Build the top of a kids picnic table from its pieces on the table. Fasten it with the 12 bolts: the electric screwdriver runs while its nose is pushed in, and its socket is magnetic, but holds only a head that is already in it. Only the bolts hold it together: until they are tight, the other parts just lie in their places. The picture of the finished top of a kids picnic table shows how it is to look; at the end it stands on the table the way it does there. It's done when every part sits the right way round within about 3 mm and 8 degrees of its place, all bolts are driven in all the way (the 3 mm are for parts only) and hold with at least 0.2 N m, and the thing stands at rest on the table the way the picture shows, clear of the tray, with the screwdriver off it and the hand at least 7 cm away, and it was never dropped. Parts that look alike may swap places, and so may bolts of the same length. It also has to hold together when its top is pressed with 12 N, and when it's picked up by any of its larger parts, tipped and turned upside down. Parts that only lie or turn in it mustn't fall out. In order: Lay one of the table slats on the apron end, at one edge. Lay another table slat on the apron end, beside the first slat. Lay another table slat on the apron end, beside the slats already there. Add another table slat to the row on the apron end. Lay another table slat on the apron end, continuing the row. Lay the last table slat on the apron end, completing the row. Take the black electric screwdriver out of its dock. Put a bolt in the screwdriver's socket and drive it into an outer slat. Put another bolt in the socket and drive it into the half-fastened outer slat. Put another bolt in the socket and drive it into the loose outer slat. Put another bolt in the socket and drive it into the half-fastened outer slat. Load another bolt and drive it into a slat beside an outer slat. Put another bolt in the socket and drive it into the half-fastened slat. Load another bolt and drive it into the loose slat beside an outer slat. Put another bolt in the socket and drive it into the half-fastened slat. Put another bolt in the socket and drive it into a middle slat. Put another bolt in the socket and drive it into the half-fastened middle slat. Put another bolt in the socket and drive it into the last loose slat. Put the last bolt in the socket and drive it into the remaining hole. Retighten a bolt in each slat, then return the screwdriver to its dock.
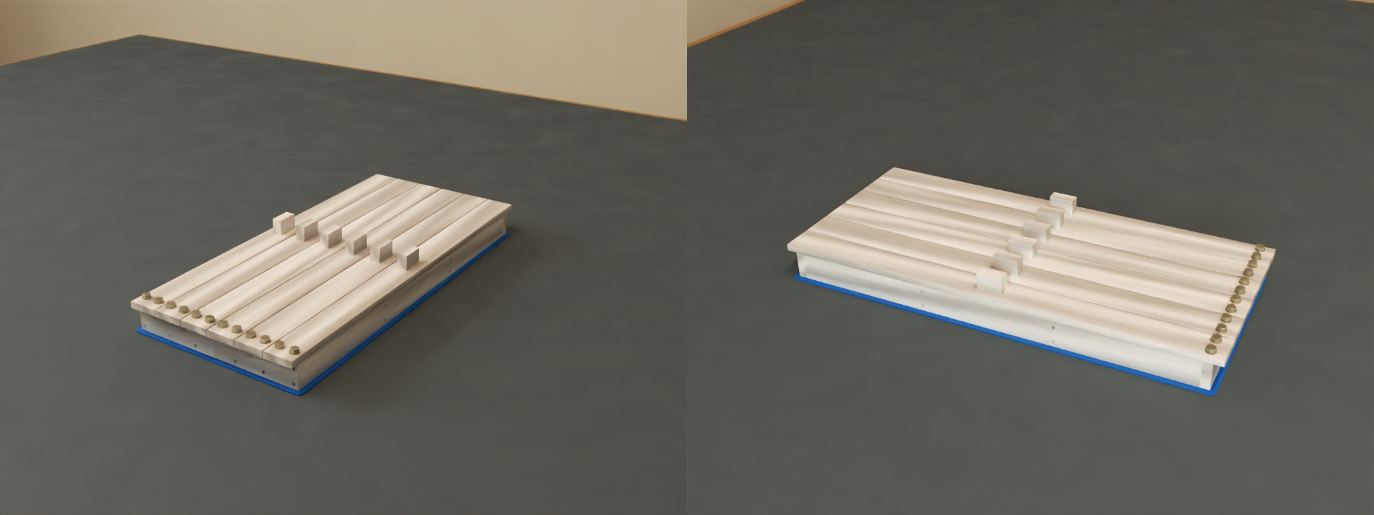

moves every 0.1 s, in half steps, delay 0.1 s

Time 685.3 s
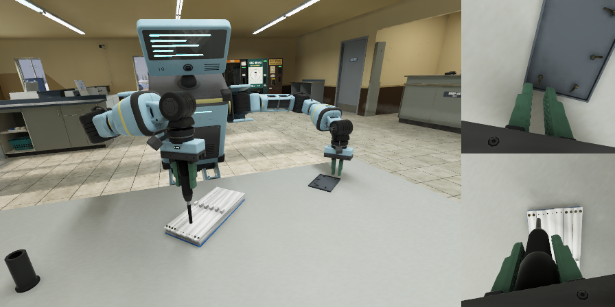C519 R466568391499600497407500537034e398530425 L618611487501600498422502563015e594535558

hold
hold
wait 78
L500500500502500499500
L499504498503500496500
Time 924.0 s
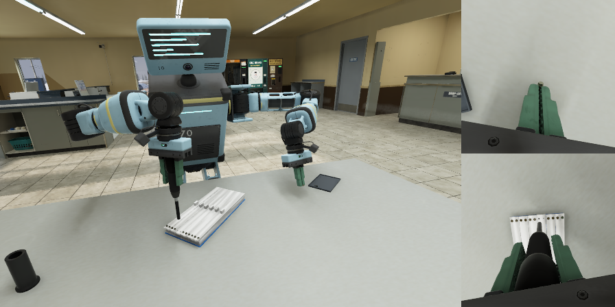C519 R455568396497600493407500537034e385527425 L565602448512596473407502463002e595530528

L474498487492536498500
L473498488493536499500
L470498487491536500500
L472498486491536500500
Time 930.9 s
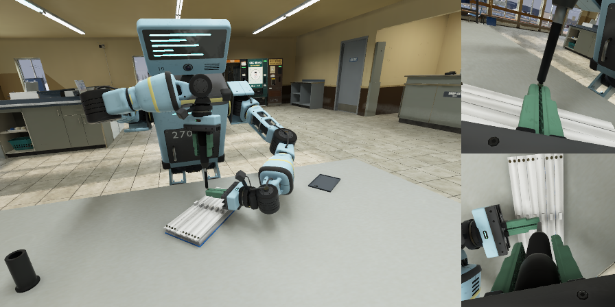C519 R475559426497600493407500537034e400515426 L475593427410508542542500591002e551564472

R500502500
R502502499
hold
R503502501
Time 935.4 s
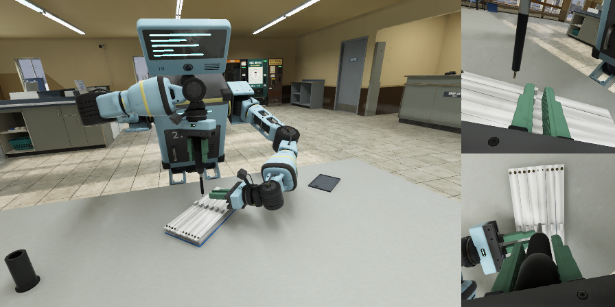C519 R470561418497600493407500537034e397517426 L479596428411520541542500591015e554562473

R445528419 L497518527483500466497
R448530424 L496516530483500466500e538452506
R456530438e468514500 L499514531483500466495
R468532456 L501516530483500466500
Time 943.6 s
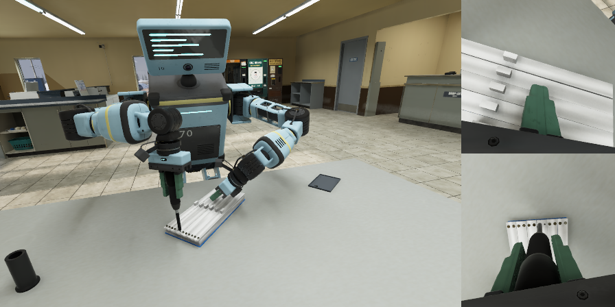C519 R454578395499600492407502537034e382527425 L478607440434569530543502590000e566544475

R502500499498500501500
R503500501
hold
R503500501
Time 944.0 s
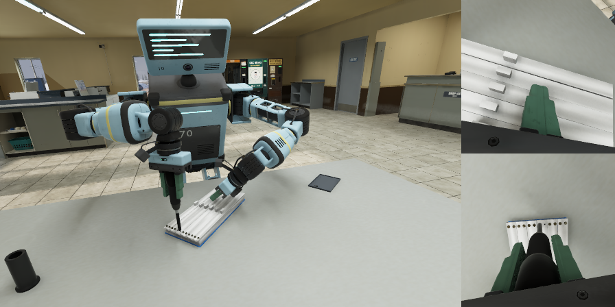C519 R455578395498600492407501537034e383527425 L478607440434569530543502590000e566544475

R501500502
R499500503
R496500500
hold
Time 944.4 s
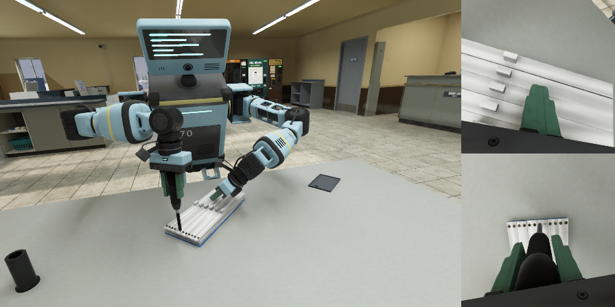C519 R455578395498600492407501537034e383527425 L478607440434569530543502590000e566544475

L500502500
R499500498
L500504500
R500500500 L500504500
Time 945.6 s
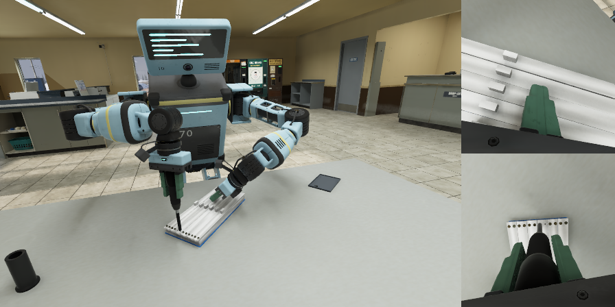C519 R455578395499600492407502537034e382527425 L477608440434569530543502590000e565545475

hold
hold
hold
hold
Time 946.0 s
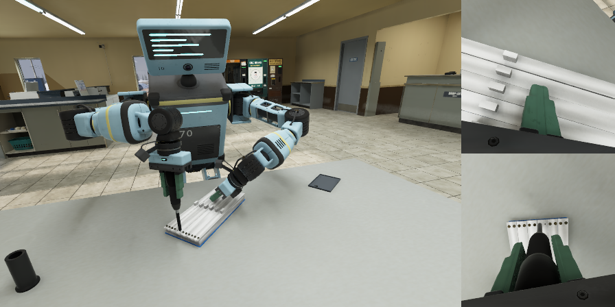C519 R455578395499600492407502537034e382527425 L477608440434569530543502590000e565545475

hold
hold
hold
hold
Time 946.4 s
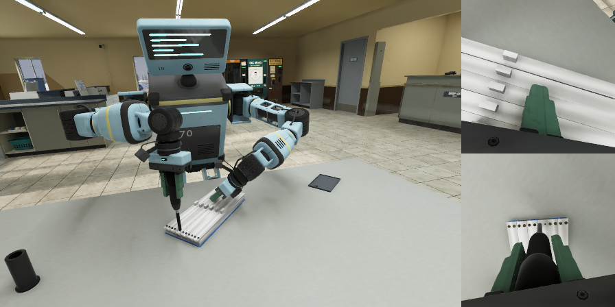C519 R455578395499600492407502537034e382527425 L477608440434569530543502590000e565545475

hold
hold
hold
hold
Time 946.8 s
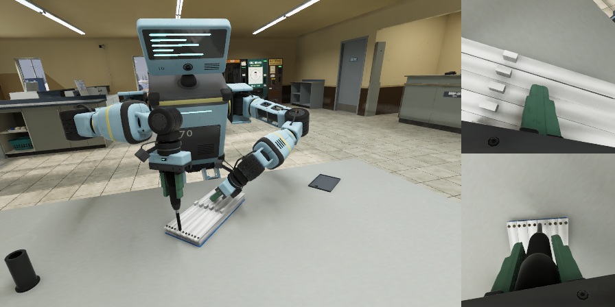C519 R455578395499600492407502537034e382527425 L477608440434569530543502590000e565545475

hold
hold
hold
hold
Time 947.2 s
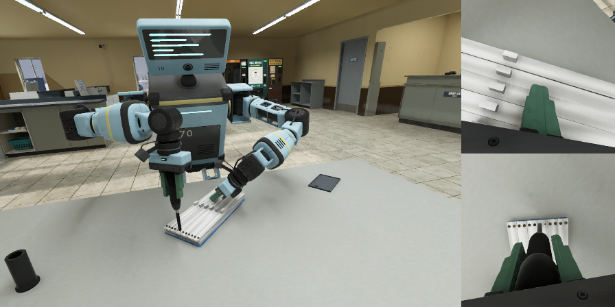C519 R455578395499600492407502537034e382527425 L477608440434569530543502590000e565545475

hold
hold
hold
R500502500
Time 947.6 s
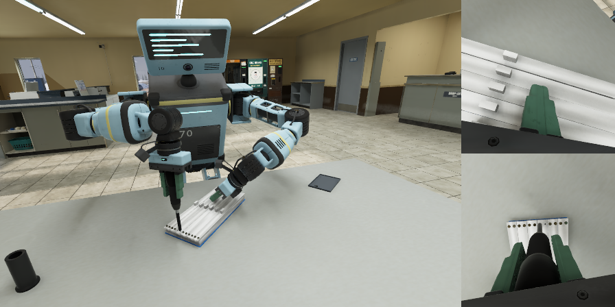C519 R455578395499600492407502537034e382527425 L477608440434569530543502590000e565545475

R500506500
R500508500
R500510500
hold
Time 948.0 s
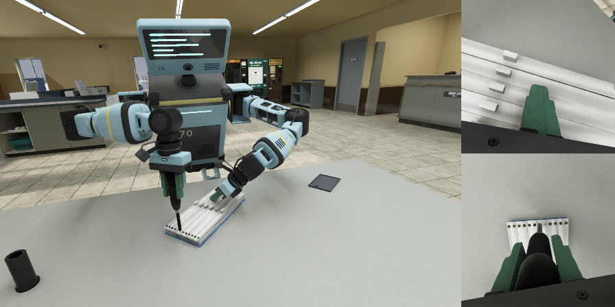C519 R455579395499600492407502537034e383528425 L477608440434569530542502590000e565545475

R499508498
R499510498
hold
R500510500
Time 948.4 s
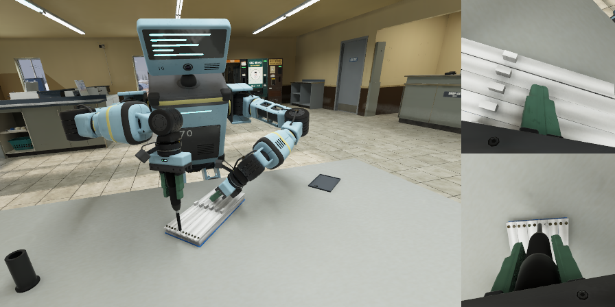C519 R455579395498600492407502537034e383528425 L477608440434569530542502591000e565545475

hold
R500510500
hold
R499512498
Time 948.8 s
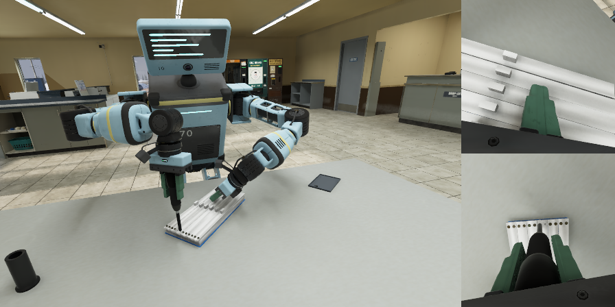C519 R455579395498600492407502537034e383528425 L477608440434569530542502590000e565545475

hold
hold
R500510500
hold
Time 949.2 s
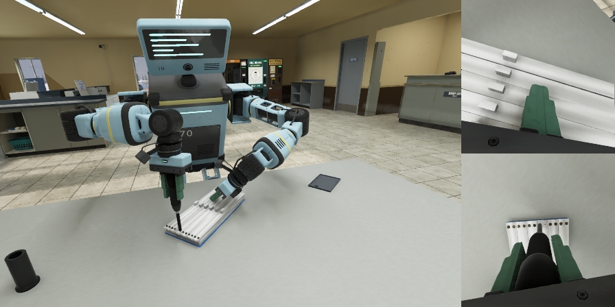C519 R455579395498600492407502537034e383528425 L477608440434569530543502590000e565545475

hold
hold
R499512498
hold
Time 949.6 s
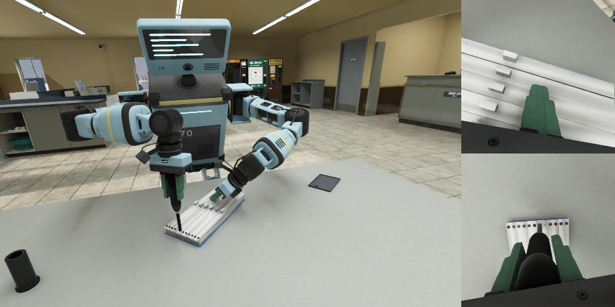C519 R455580395498600492407501537034e383528425 L477608440434569530543502590000e565545475

hold
hold
hold
hold
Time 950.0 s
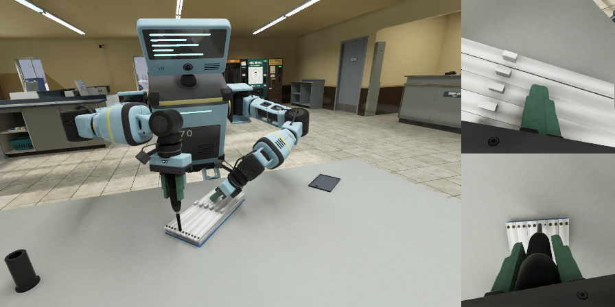C519 R455580395498600492407501537034e383528425 L477608440434569530543502590000e565545475

R500512500
hold
hold
hold
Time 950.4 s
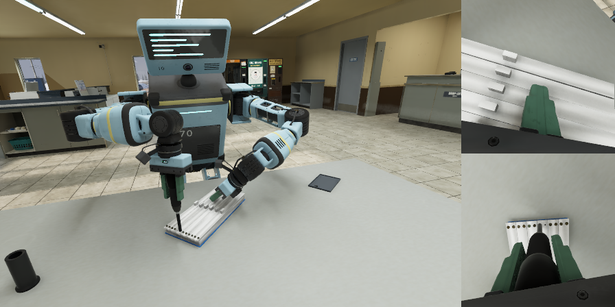C519 R455580395498600492407501537034e383528425 L477608440434569530543502590000e565545475

hold
R499512498
hold
hold
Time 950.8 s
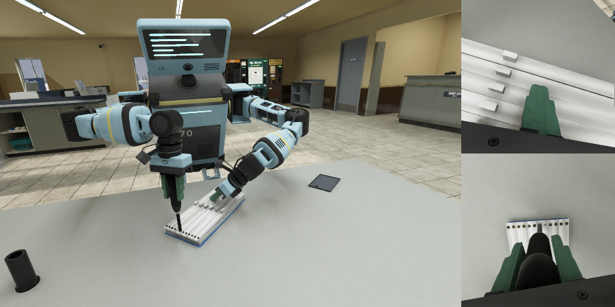C519 R455580395498600492407501537034e383528425 L477608440434569530543502590000e565545475

hold
hold
R500512500
hold
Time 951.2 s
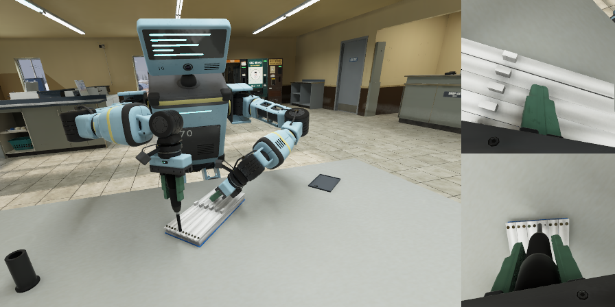C519 R455580395498600492407501537034e383528425 L477608440434569530543502590000e565545475

hold
hold
hold
R499512498
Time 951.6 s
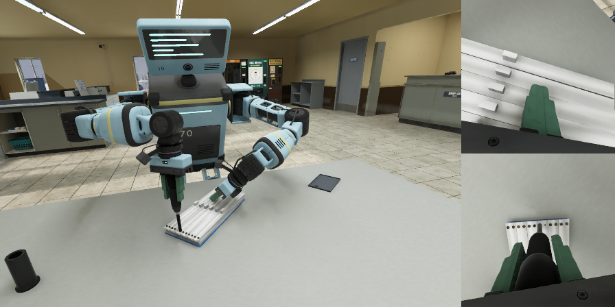C519 R455580395498600492407501537034e383529425 L477608440434569530543502590000e565545475

hold
hold
hold
hold
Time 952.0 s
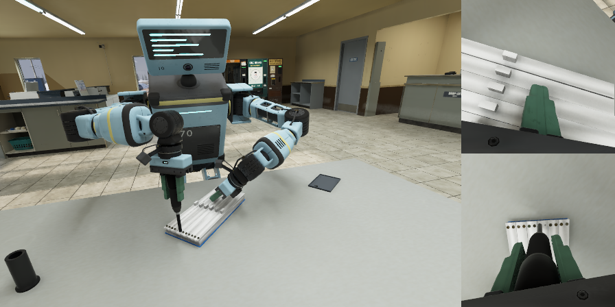C519 R455581395498600492407501537034e383529425 L477608440434569530543502590000e565545475

hold
hold
hold
hold
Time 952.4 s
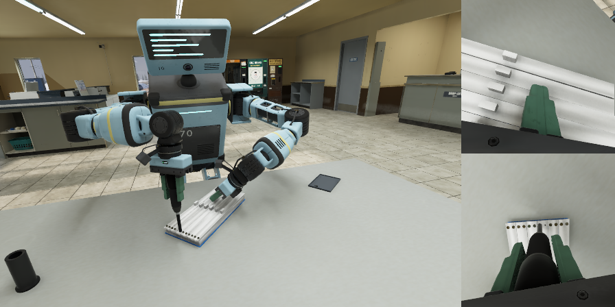C519 R455581395498600492407501537034e383529425 L477608440434569530543502590000e565545475

hold
Re508592502
hold
R497514499
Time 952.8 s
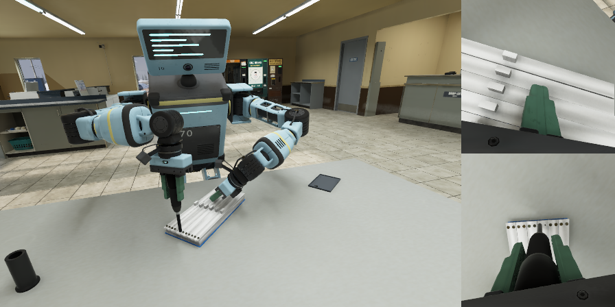C519 R455580395498600492407501537034e384534425 L477608440434569529543502590000e565545475

hold
hold
hold
hold
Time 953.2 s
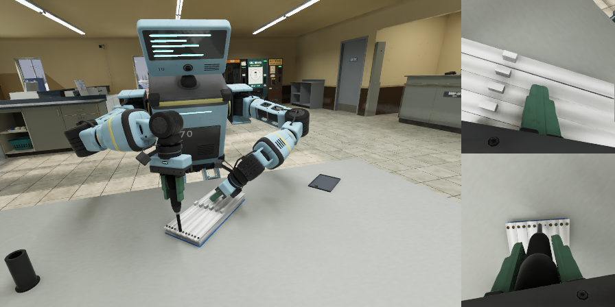C519 R455581395499600492407502537034e384540425 L477608440434569530543502590000e566545475

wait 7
R499510498
R500504500
R500494500
R498482501
R495468503 L502500499
R492446509499500503500e495458498 L503488501
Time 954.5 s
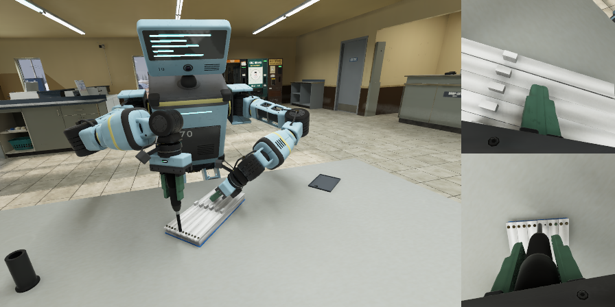C519 R455579395498600492407502537034e384539425 L477608440434569530543502590000e566545475

R493448513e493448499 L504474503499496498500
R494462510499500503500e494458501 L515456503498488497500
R494478506 L528452505497480495500
L541466507498472492500
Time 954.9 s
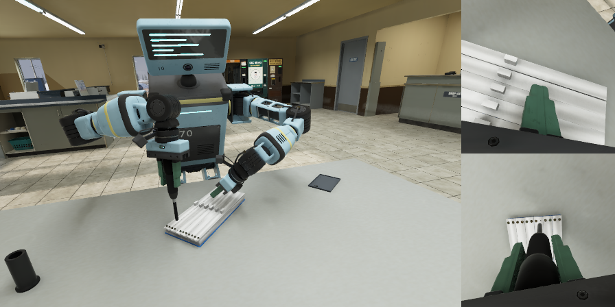C519 R453570397497600491407500537034e383530425 L479603440434570526539502592000e568540477

L547484510497468490500
L550496511497466490500
L550502511500464491500
L552504510500464491500
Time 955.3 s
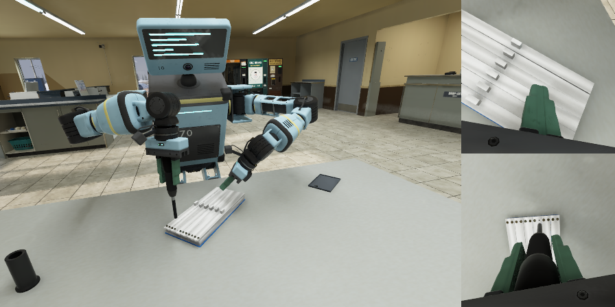C519 R453569397496600491407500537034e382529425 L489598442434575509517502599000e578533487

L553504509500464488500e531468547
R501498502e498492501 L553504512500466488500
L553504512500466488514
L553504512501466490506
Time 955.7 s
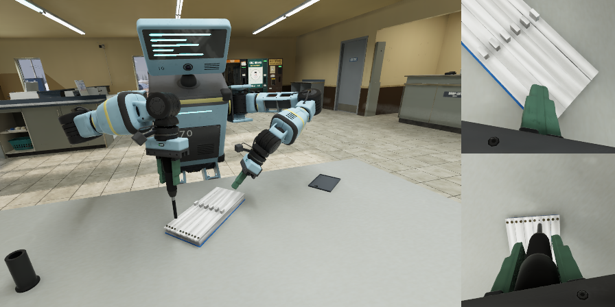C519 R453569397496600491407500537034e382529425 L500599445440580492490502599000e586527498

L553504512503464489504
L554502511503464489500
L553504512504464491500e520508548
Re499500498 L554504513506464490500
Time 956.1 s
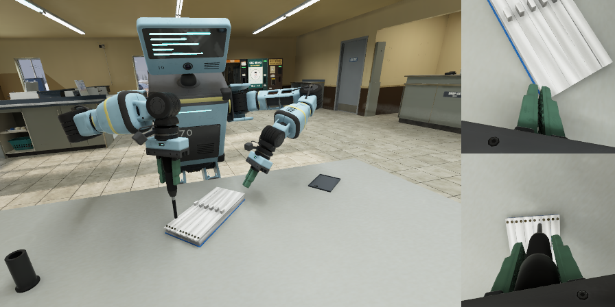C519 R453569398496600491407500537034e382529425 L512600447451584479464502593004e590523508

L555504512506464490500
L554500511506466490500
L553504516508466491500e512516542
L552502514507464492500
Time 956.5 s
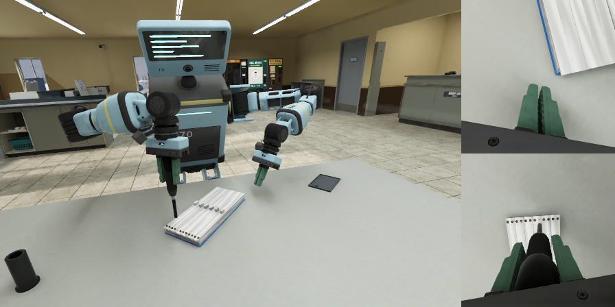C519 R453568398496600491407500537034e382529425 L523600450463588471441502580004e593524518

R500498500 L554504515507464492504
L555502517508464493500
L555504517509464492500
L554504518509466492500
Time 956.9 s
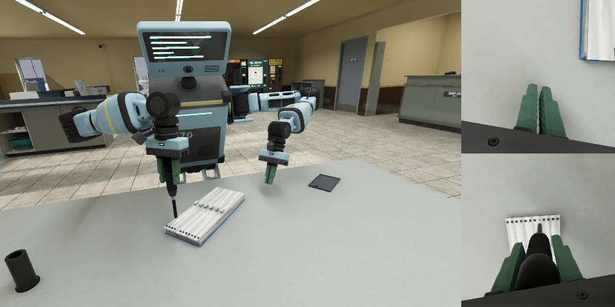C519 R453568397496600491407500537034e382529424 L535601453477592468421502562005e595528527

L554506518510466494503
L553504516509464495500e502500524
L553504516509464495500
L554504518511464496500
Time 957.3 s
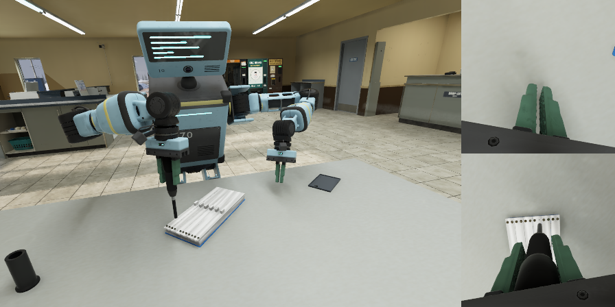C519 R453569397496600491407500537034e382529425 L547602457489595470408502539006e596529534

L554504518512464498500
L551502517510466497500
L552502519510466497503
L552502519511464499500
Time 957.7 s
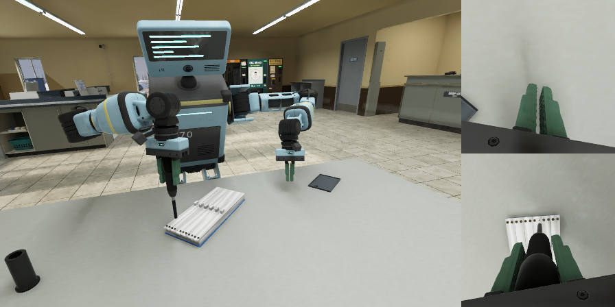C519 R453569397496600491407500537034e382529425 L558602461499597476401502513006e596530539

L552502519512464500500e499496514
L552502519512464500500
L550502520512464500500
L548504521510466501500
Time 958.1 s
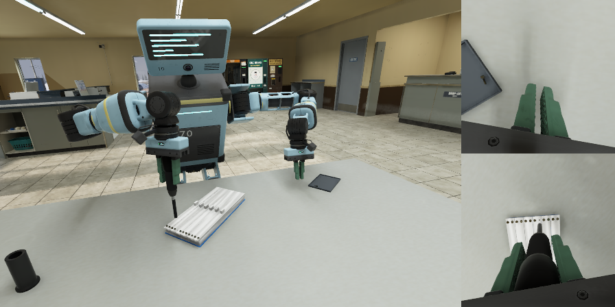C519 R453568397496600491407500537034e382528425 L570603465504599484401502486008e596530543

L549502518510466501500
L550502520511464503500
L548506519509466504500
L542518518509468504500
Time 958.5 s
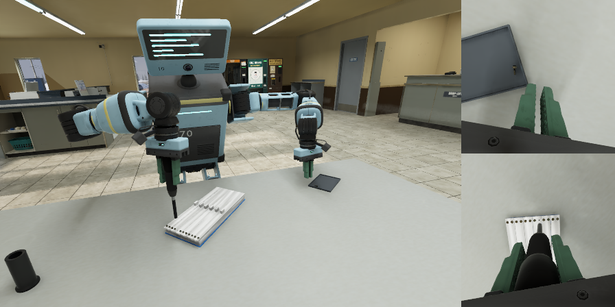C519 R453569397496600491407500537034e382528425 L580603469505600494408502461008e596531545

L536528514506474503500
L521530509504486503500
L509524504
L501514502
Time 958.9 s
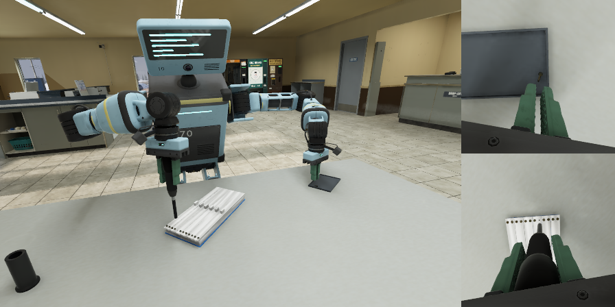C519 R453569397496600491407500537034e382528425 L588608472503600499417502445008e596532546

hold
hold
hold
hold
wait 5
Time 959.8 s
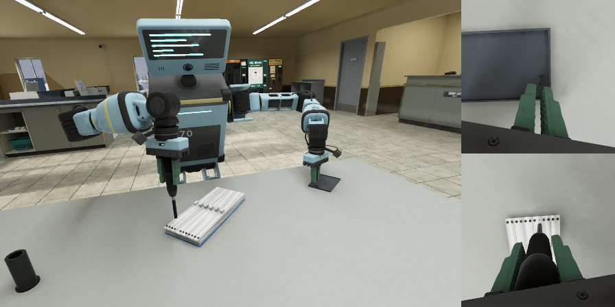C519 R453569397496600491407500537034e382528425 L588610472503600499417502445008e596532546

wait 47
L502500499
L503504496497500504500
L502508495495502507500
L504512495492504511500
L506512494492506514500
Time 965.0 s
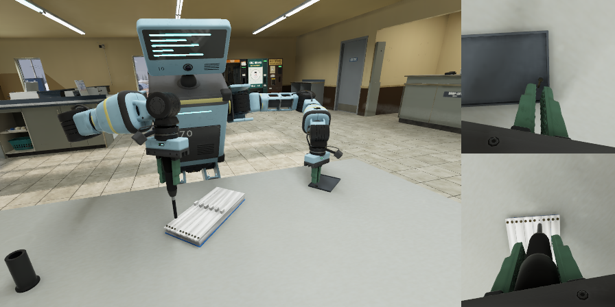C519 R453569397496600491407500537034e382528425 L588611471499600497416498446008e596532546

L503512496494504510500
L501510497496502505500
L499506498
L500504500
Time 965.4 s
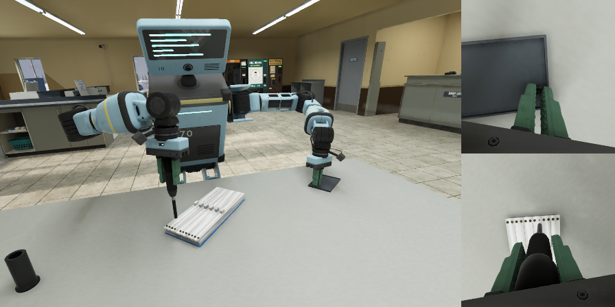C519 R453569397496600491407500537034e382528425 L589614471493599493415490448008e596532547

L500506500
hold
L500502500
L500500500500500500503
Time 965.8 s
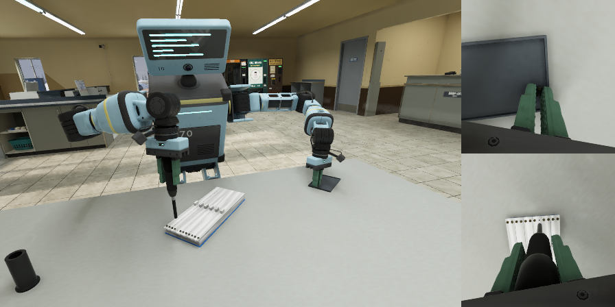C519 R453569397496600491407500537034e382528425 L589615470493599493415490448008e596533547

L500500500500500500503
L500500500500500500497
hold
L500500500500500500497
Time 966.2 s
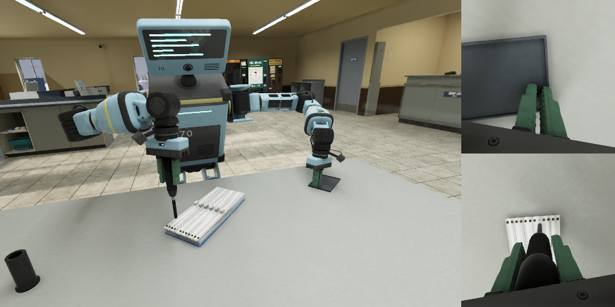C519 R453569397496600491407500537034e382528425 L589615470493599493415490448007e596533547

hold
hold
L502500503
L506500506
L507500508
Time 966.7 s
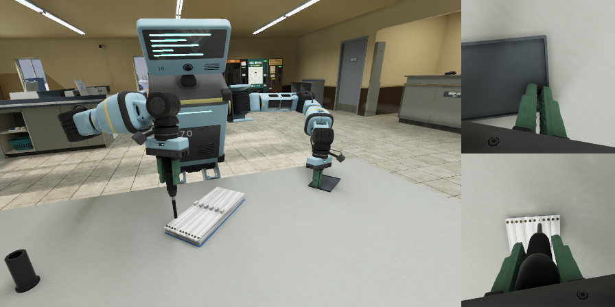C519 R453569397496600491407500537034e382528425 L589615471493599493415490448006e596533547

L507500508500500500504
hold
hold
L501500502502500499500
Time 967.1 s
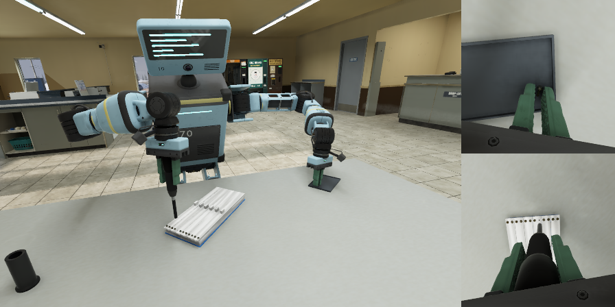C519 R453569397496600491407500537034e382528425 L590615472493599493415490448010e596533548

L499498503504500495500
L497496504507500492500
L496492505507500487500
L496492505507500487500
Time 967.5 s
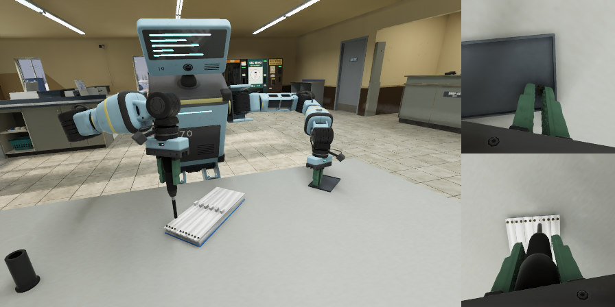C519 R453569397496600491407500537034e382528425 L590614473496600496415494448010e596533547

L498496505507500492500
L499498503
L500500500501500497500
L500500500
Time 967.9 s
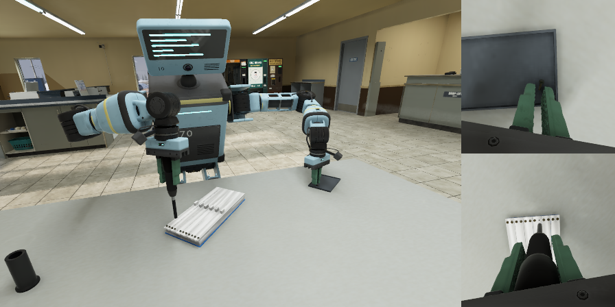C519 R453569397496600491407500537034e382528425 L590613473503600500415502448010e596532546

hold
hold
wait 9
L500500500500500500503
L500502500500496500500
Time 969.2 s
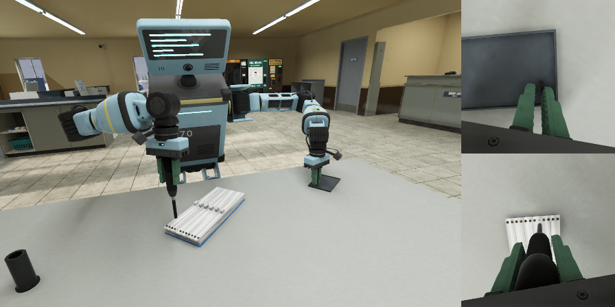C519 R453569397496600491407500537034e382528425 L590613473503600500415503448010e596532546

L498504501500494500497
L498506501
L500506500500498500500
L500506500
